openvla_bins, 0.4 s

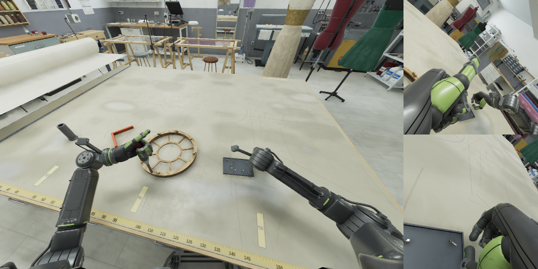R 256 142 677, 4 66 75, 51 -66 55, 1, tips 18 35 106, 18 59 108, 7 43 74, -10 40 66, -21 39 60. L -178 67 491, 93 28 -24, -37 69 -62, 0, tips 65 -95 79, 22 -34 67, 5 -32 67, -11 -32 68, -29 -45 76. Base. Head 0 45. Camera 1365, 0 -71 -71

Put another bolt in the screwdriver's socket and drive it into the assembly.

128 128 128 128 128 128 3 128 128 128 128 128 128 128 128 128 128 128 128 128 128 128 128 128 128 128 128 128 0 128 128 128 128 128 128 128 128 128 128 128 128 128 128 128 128 128 128 128 128
